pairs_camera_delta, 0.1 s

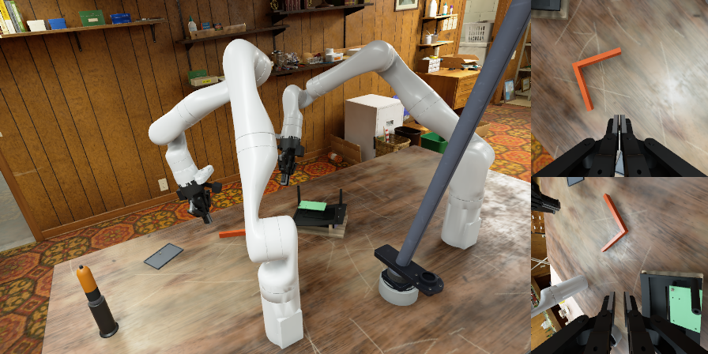R 72 4 1150, -14 98 -15, 47 20 86, 12. L -193 131 1050, 31 86 40, -24 48 -84, 2. Camera 708, -9 -89 -44

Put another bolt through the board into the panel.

R: position x=-11 y=-3 z=-8 rotation rx=-6.6 ry=-12.2 rz=+5.7 | L: position x=+28 y=-13 z=-8 rotation rx=+4.2 ry=+12.9 rz=+3.7 grip=-2
